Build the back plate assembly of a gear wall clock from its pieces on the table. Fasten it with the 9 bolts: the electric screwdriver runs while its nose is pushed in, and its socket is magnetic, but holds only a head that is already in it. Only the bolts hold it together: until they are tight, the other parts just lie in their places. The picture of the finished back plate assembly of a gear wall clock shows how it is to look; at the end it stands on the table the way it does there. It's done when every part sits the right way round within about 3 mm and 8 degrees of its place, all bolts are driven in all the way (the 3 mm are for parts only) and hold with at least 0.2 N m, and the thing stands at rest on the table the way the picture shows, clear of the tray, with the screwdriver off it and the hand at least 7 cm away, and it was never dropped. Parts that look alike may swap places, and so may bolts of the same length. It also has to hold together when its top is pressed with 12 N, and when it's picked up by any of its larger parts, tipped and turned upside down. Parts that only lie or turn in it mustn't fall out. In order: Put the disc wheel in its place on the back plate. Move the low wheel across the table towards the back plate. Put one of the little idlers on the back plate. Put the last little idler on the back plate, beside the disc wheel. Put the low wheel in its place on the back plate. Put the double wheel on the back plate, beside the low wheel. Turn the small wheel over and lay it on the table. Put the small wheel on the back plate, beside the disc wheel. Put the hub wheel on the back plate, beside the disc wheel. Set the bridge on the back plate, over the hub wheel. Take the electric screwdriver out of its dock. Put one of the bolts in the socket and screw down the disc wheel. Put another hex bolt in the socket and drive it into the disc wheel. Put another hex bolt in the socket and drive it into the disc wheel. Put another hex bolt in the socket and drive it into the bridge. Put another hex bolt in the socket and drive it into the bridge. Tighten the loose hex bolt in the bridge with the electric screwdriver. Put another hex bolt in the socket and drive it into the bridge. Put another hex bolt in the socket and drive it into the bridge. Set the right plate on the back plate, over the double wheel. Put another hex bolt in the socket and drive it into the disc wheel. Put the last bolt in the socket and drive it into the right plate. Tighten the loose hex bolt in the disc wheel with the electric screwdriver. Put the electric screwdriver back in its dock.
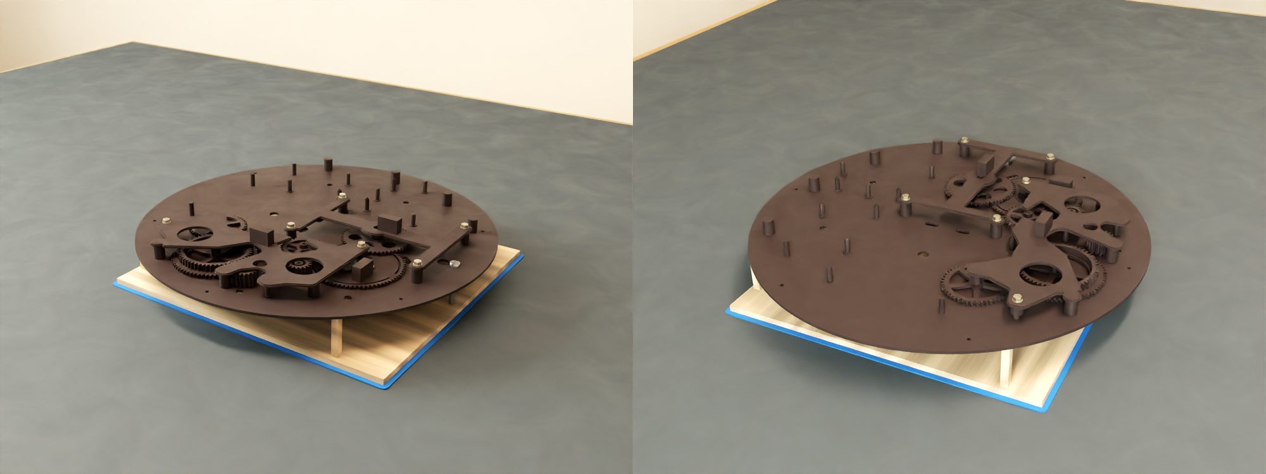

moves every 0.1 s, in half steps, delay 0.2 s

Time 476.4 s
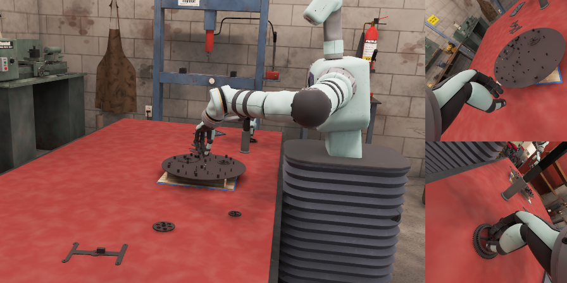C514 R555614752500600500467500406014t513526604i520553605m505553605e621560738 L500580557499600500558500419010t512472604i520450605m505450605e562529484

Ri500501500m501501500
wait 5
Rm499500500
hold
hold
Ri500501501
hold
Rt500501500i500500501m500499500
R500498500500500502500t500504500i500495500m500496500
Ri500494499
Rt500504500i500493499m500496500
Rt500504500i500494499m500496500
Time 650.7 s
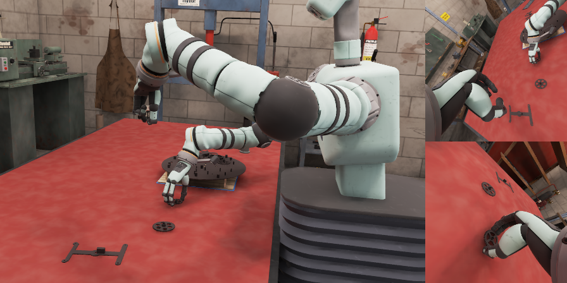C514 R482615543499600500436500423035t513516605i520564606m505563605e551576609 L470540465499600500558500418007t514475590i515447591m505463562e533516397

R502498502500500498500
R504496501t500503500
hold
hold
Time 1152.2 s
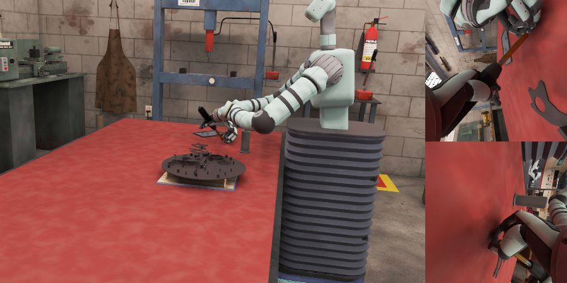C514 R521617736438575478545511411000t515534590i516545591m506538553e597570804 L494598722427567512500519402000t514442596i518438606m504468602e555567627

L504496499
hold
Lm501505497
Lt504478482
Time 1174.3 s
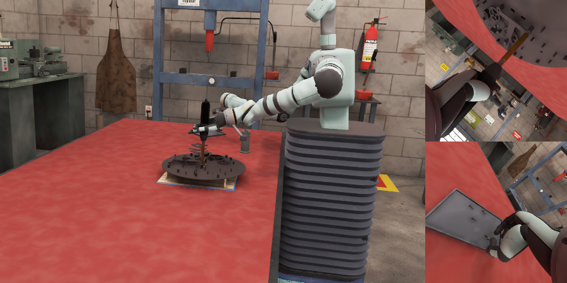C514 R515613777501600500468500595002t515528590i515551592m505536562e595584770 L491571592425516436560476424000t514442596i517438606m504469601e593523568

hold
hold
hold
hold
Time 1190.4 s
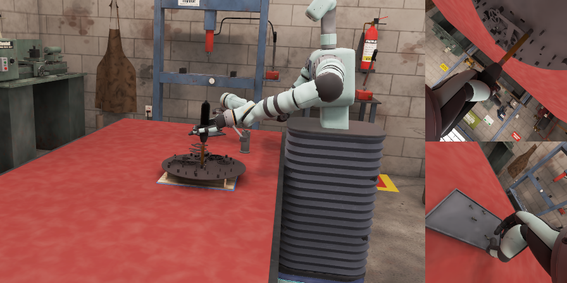C514 R515613777501600500468500595002t515528590i515551592m505536562e595584771 L491571592425516436560476424000t515442596i517438606m504469601e594524568

hold
hold
hold
hold
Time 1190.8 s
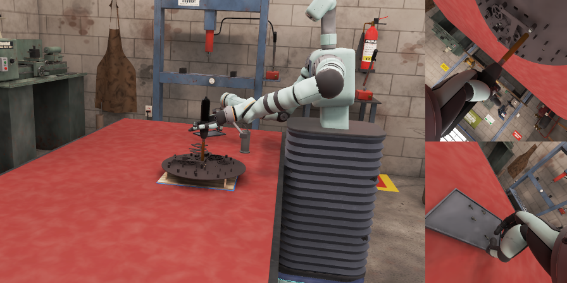C514 R515613777501600500468500595002t515528590i515551592m505536562e595584771 L491569592425516436560476424000t515442596i517438606m504469601e594523568

hold
hold
hold
hold
hold
hold
hold
Lt504478481
hold
hold
Lt504479482
hold
hold
hold
hold
hold
Lt504479483
hold
hold
hold
hold
hold
hold
hold
hold
hold
hold
hold
hold
hold
hold
hold
hold
Lt503478482
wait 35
Lt504478482
hold
hold
hold
hold
L500484502
L497470505
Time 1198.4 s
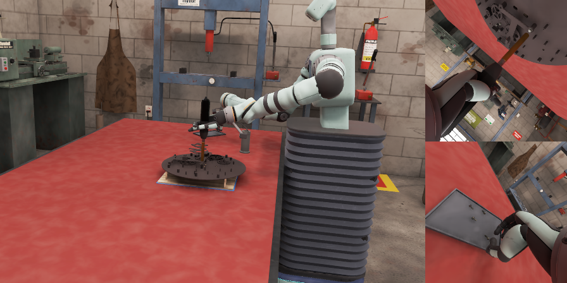C514 R515613777501600500468500595002t515528590i515551592m505536562e595584771 L491569592425516436560476424000t515442596i517438606m504469601e594523568

L484470515
L470478529
L456486542
L444490554
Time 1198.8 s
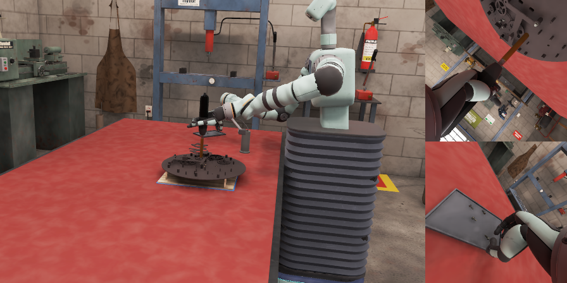C514 R515613777501600500468500595002t515528590i515551592m505536562e595583771 L488565594425516436560476424000t515442596i517438606m504469601e591523569

L441492559
L445492560502502500500
L452492555
L460494549
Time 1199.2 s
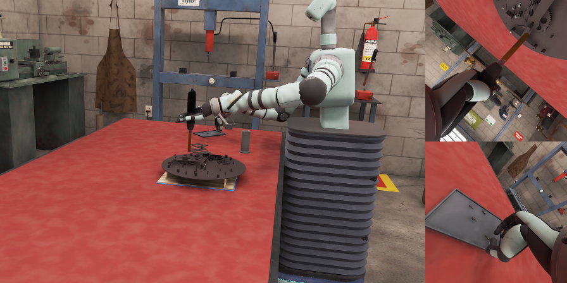C514 R515613777501600500468500595002t515528590i515551592m505536562e595584771 L475564605425516435561476424000t515442596i517438606m504469601e578534576

L470502537
L480514528
L490522516
L501522506
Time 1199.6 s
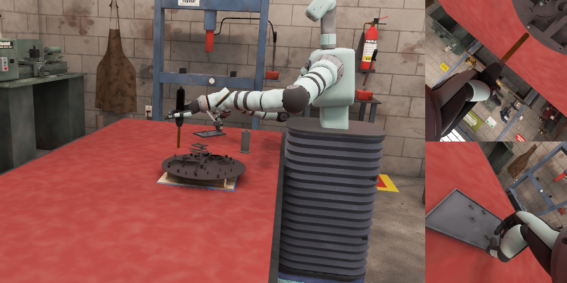C514 R515613778501600500468500595002t515528590i515551592m505536562e595584771 L467565614425516436560477424000t515442596i517438606m504469601e570540582

L504512501
L505502503
hold
hold
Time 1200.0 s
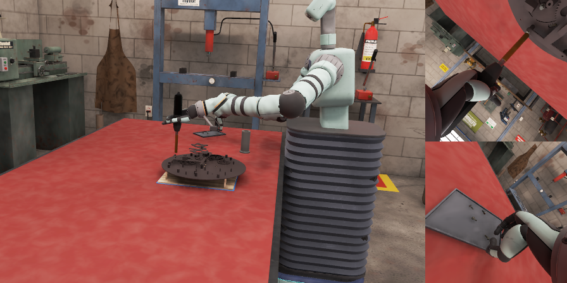C514 R515613777501600500468500595002t515528590i515551592m505536562e595584770 L466570615425516436560477424000t515442596i517438606m504469601e570543583

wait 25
Lt504479482
hold
hold
hold
Lt503480483
hold
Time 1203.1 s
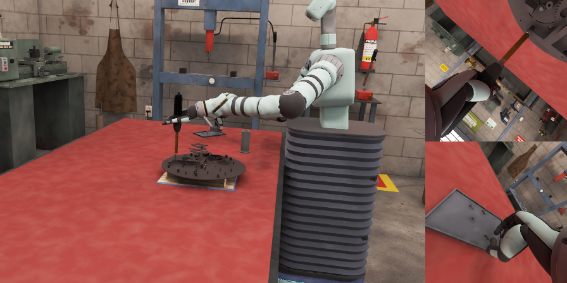C514 R515613777501600500468500595002t515528590i515551592m505536562e595584771 L466570615425516436560477423000t515442596i517438606m504469601e570543583

hold
hold
hold
Lt503480484
hold
hold
Lt504479483
hold
hold
Li499509498
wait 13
Lt503479483
hold
hold
hold
hold
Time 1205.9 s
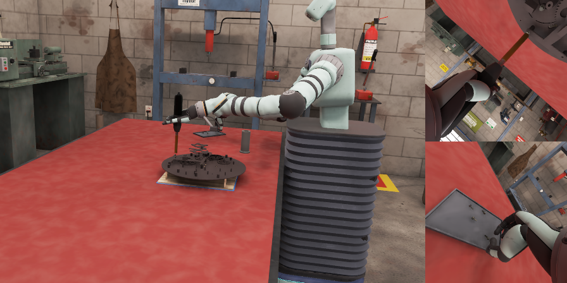C514 R515613777501600500468500595002t515528590i515551592m505536562e595584771 L466570615425516436560477423000t514442596i517438605m504469601e570543583

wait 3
L500498502
L498502502i500508499
L499502504
L499500504
L499500504i500509499
L501500504
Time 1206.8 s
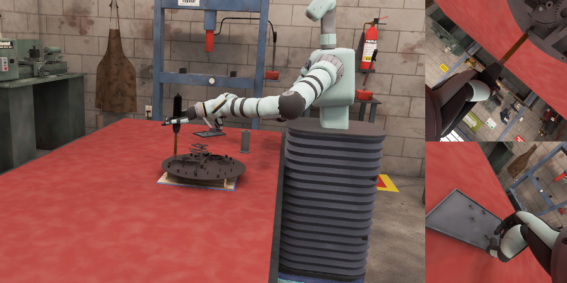C514 R515613777501600500468500595002t515528590i515551592m505536562e595584771 L465571616425516436560477423000t514442596i517438605m504469601e570544584

L503500504
hold
hold
L502500502
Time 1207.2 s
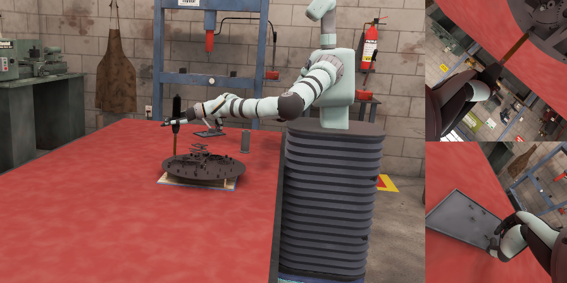C514 R515613778501600500468500595002t515528590i515551592m505536562e595584771 L464572616425516436560477423000t514442596i517438605m504469601e569544585

hold
hold
hold
Lt504479483
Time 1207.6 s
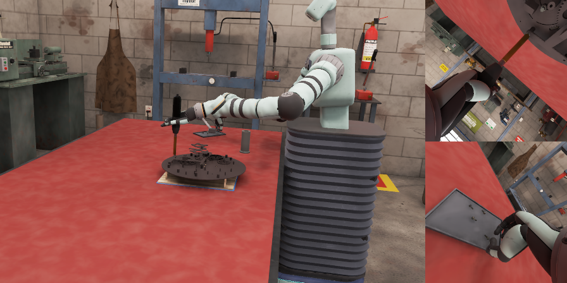C514 R515613777501600500468500595002t515528590i515551592m505536562e595583770 L464572616425516436560477423000t514442596i517438605m504469601e569545585

hold
hold
hold
hold
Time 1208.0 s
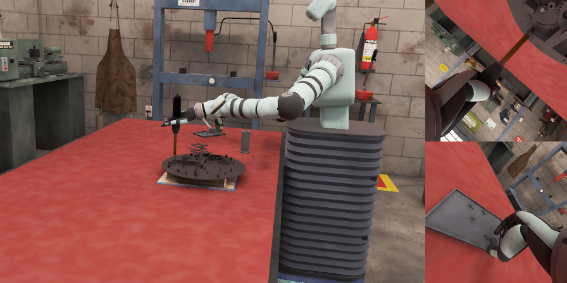C514 R515613778501600500468500595002t515528590i515551592m505536562e595584770 L464572616425516436560477423000t514442596i517438605m504469601e569545585

hold
hold
hold
hold
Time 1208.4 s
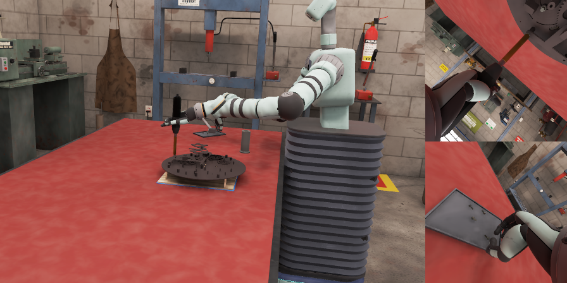C514 R515613778501600500468500595002t515528590i515551592m505536562e595584770 L464572616425516436560477423000t514442596i517438605m504469601e569544585

hold
hold
hold
hold
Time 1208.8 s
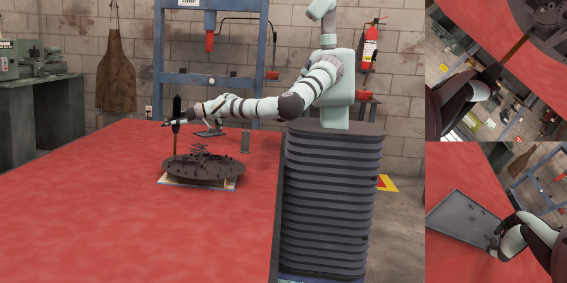C514 R515613778501600500468500595002t515528590i515551592m505536562e595584770 L464572616425516436560477423000t514442596i517438605m504469601e569544585

hold
hold
hold
hold
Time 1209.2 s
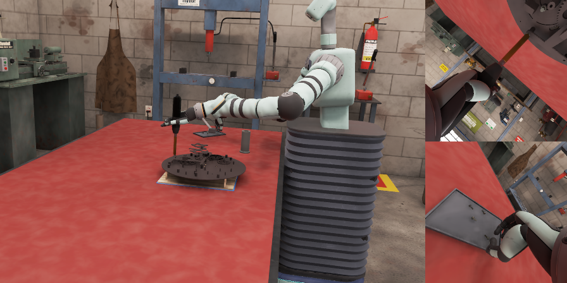C514 R515613778501600500468500595002t515528590i515551592m505536562e595584770 L464572616425516436560477423000t514442596i517438605m504469601e569544585

hold
hold
hold
hold
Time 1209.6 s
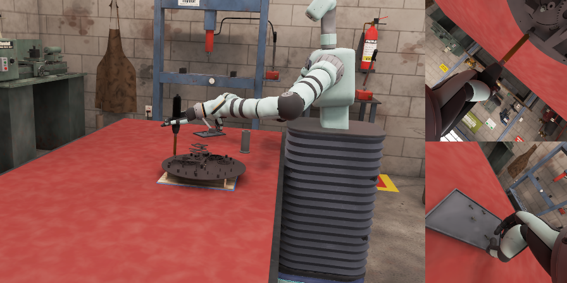C514 R515613778501600500468500595002t515528590i515551592m505536562e595584770 L464572616425516436560477423000t514442596i517438605m504469601e569544585

hold
hold
hold
hold
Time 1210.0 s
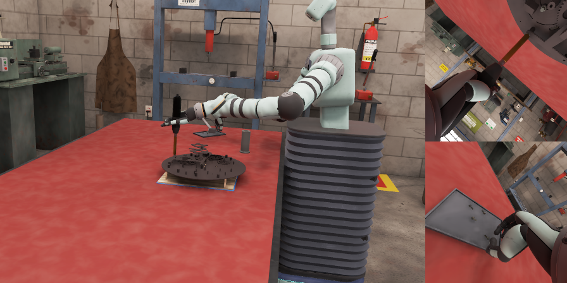C514 R515613778501600500468500595002t515528590i515551592m505536562e595584770 L464572616425516436560477423000t514442596i517438605m504469601e569544585

hold
L502500502
L502504502
L502508502
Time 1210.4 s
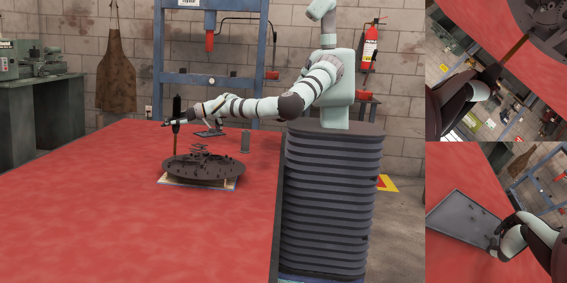C514 R515613778501600500468500595002t515528590i515551592m505536562e595584770 L464572616425516436560477423000t514442596i517438605m504469601e569545585

L504508501
hold
L502504500
hold
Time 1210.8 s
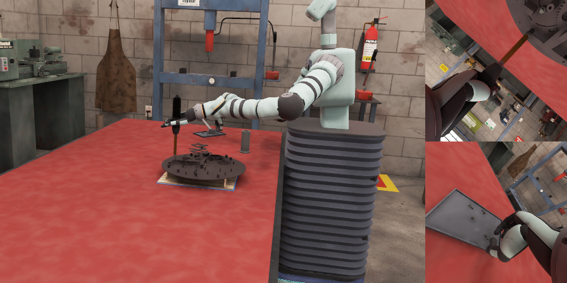C514 R515613778501600500468500595002t515528590i515551592m505536562e595583771 L465573616425517436560477423000t514442596i517438605m504469601e569545585

hold
hold
L502502502
L502504502
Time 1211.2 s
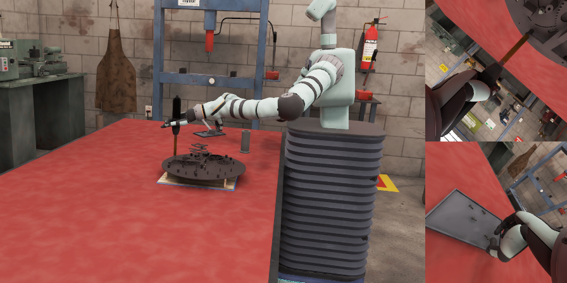C514 R515613778501600500468500595002t515528590i515551592m505536562e595583771 L464573616425517436560477423000t514442596i517438605m504469601e569545585

hold
R500500500500502500500
R498504498500506500500 L502504500
R495508497500508500500
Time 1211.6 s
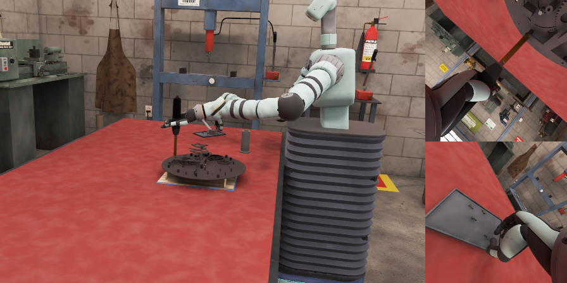C514 R515613778501600500468500595002t515528590i515551592m505536562e595583770 L465573616425517436560477423000t514442596i517438605m504469601e569545585

R493512497500506500500
R496512499500504500500
R498510500e495502507
R500506500
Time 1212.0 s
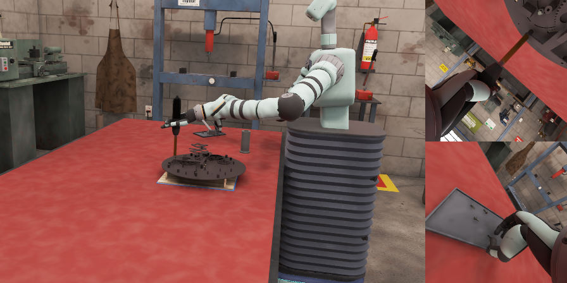C514 R514616777501600500473500596002t515528590i515551592m505536562e593583769 L464573616425517436560477423000t514442596i517438605m504469601e569545585

R500502502
Lt505479483
Rt500501500i500499500
hold
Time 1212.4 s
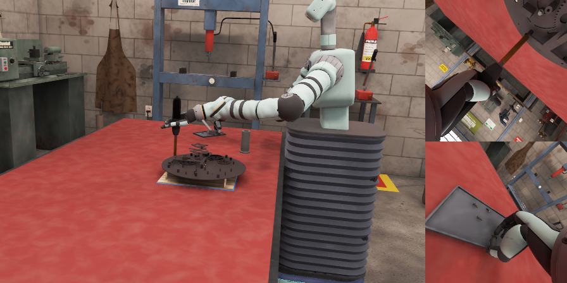C514 R513617777501600500473500596002t515528590i515551592m505536562e593583770 L464573616425517436560477423000t514442596i517438605m504469601e569546585

R502500502 Lt504479483
Rt500503499i501497498m500501499
Rt500505498i501495497m500500498 L502502502
Rt500506497i501494497m500500497
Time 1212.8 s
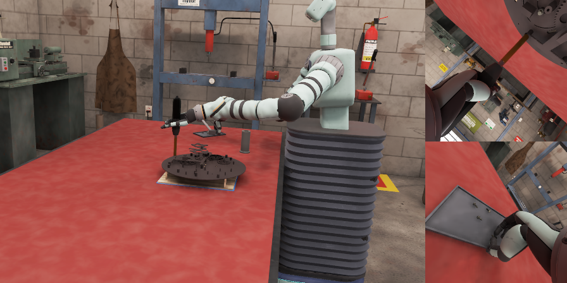C514 R514618777501600500473500596001t515529590i515550592m505536562e593583770 L464573616425517436560477423000t515442596i517438606m504468601e569546585

R500500500m500500497 L502504502
Rt500503499i500497499m500500497
Ri500498500m500500497
Rt500503499i500498500
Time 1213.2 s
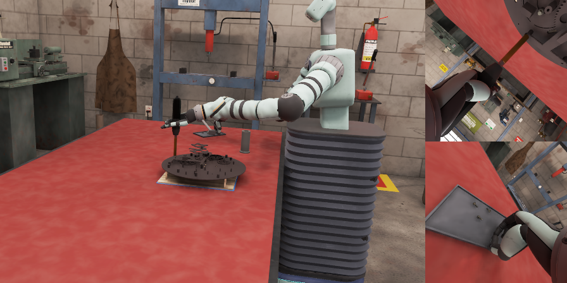C514 R513618777501600500473500596000t515534588i516544589m505536559e593583770 L464574616425517436560477423000t514442596i517438606m504468601e569546585

Ri500498500m500500497
Ri500498500
Rm500500498
Rt501504499m500501498 Lm501506496
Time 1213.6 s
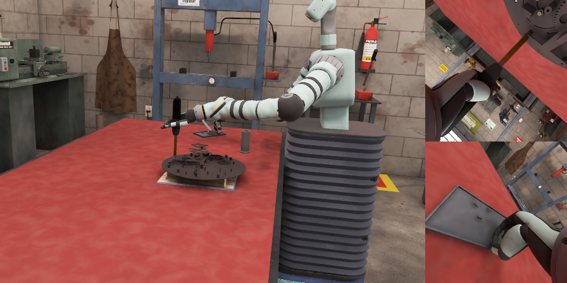C514 R513618777501600500473500596000t515534588i516543589m505536555e593583770 L464574616425517436560477423000t514442596i517438605m504468601e569546585

Ri501497500
hold
Rm500501499 Lm501505497
Ri500497499
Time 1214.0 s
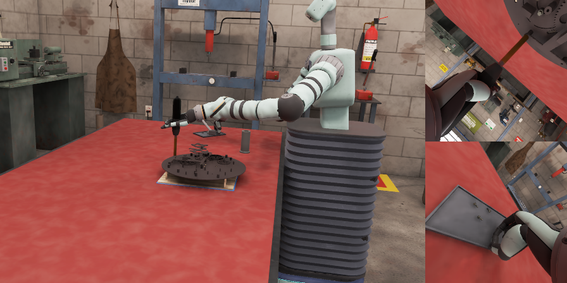C514 R513618777501600500473500596000t515534589i517543590m505537553e593583770 L464574616425517436560477423000t514442596i517438605m504469601e569546585

Rt501505498
hold
hold
hold
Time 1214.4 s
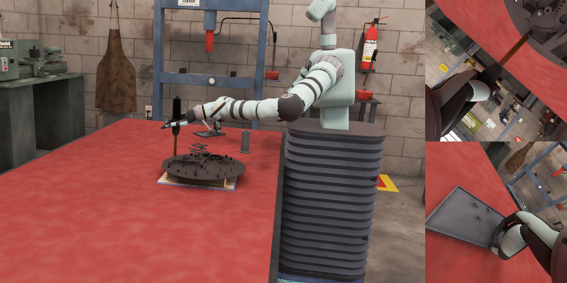C514 R513618777501600500473500596000t515534589i517543590m505538553e593583770 L464574616425517436560477423000t514442596i517438605m504469601e569546585

Rt500503499i500499500m500499502
Rt500499500i499503501m500499505
Rt500495501i499506502m500498507 Li500508499
Ri499506502m500499507
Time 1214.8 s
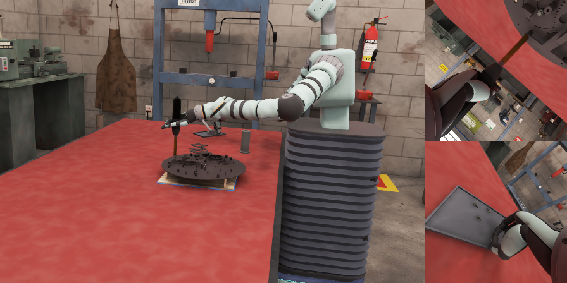C514 R513618777501600500473500596000t515534589i517543590m505537554e593583770 L464574616425517436560477423000t514442596i517438605m504469601e569546585

Rt500496501i499506502m500500504
R502500502i499505501m500501503
R502492502i499503501
R502482500 Lm500504498
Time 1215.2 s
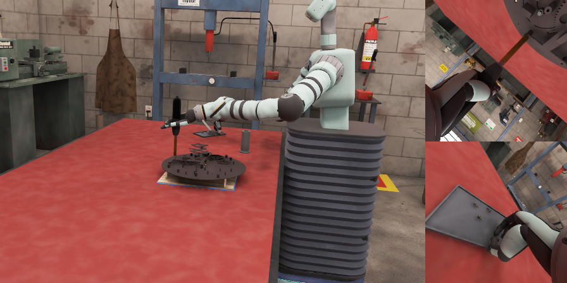C514 R513618777501600500473500596000t515530590i515549591m505536561e593583770 L464574616425517436560477423000t514442596i517438606m504469601e569546585

R504474499500502502500i500499500
R508472501
R511478502 Lm501505497
R513486504
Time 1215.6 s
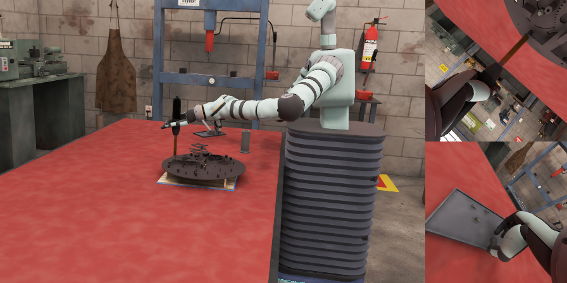C514 R514614777500600500474500596002t515529591i515551592m505537562e593584769 L464574616425517436560477423000t515442596i517438606m504468601e569546585

R511492504 L502504502
hold
hold
L502506500
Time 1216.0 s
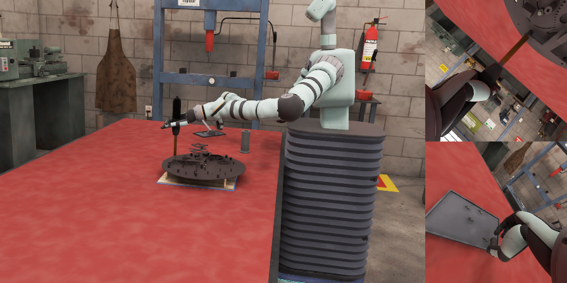C514 R516612778500600500474500597002t515529591i515550592m505537562e595584768 L464574616425517436560477423000t515442596i517438606m504468601e569546585

hold
hold
L502504502
hold
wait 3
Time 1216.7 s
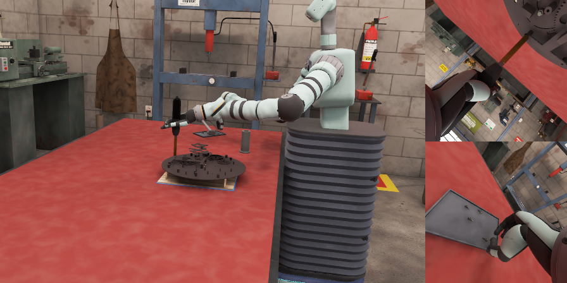C514 R516612778500600500474500597002t515529591i515550592m505537562e594584768 L464574616425517436560477423000t514442596i517438606m504468601e569546585

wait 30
L502502500m501506496
L504492499
L504482501
L502476502m501505497
L503472504
L505478503
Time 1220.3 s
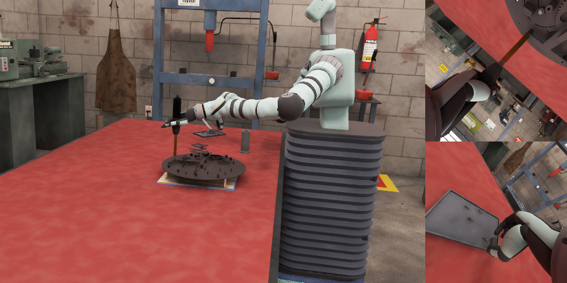C514 R516612777500600500474500597002t515529591i515550592m505537562e594584768 L464571616425517436560477423000t515442596i517438606m504469601e569545584

hold
hold
hold
hold
